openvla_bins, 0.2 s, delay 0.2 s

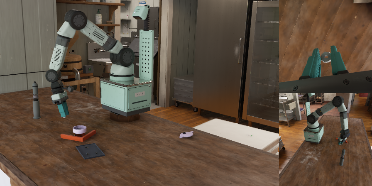R -418 117 1754, 24 96 17, -21 22 -95, 25. Camera 597, 1 -97 -23

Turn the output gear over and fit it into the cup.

129 139 96 132 134 142 61
